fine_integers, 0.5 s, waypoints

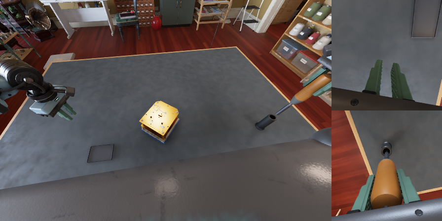R 383 -582 294, 0 1 -100, 100 -4 0, 36. L 490 347 172, 0 0 -100, -96 27 0, 17. Camera 158 -11 595, 57 -9 -82, -15 -99 0
38335,-58163,29423,-22585,-21729,-93,3630,48962,34684,17249,18962,-25042,21,1663

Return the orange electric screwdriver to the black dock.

38347,-57992,22584,-22579,-21723,-78,2673,48947,34704,17249,18962,-25042,25,1662
